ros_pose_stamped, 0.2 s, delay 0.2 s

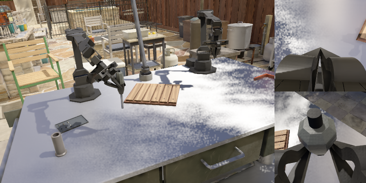R 557 -340 223, 41 52 -74, 75 -66 -5, 31. L 328 349 188, 8 -4 -100, -42 -91 0, 0. Camera 1384 -551 574, -86 29 -41, 35 93 -8
right_pose: {position: {x: 0.5569, y: -0.3403, z: 0.2230}, orientation: {x: -0.856, y: -0.374, z: -0.315, w: 0.168}}
right_gripper: {position: 0.0307}
left_pose: {position: {x: 0.3284, y: 0.3492, z: 0.1877}, orientation: {x: 0.975, y: -0.217, z: 0.042, w: 0.012}}
left_gripper: {position: 0.0000}

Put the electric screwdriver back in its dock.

right_pose: {position: {x: 0.5797, y: -0.4274, z: 0.2271}, orientation: {x: -0.877, y: -0.318, z: -0.328, w: 0.149}}
right_gripper: {position: 0.0261}
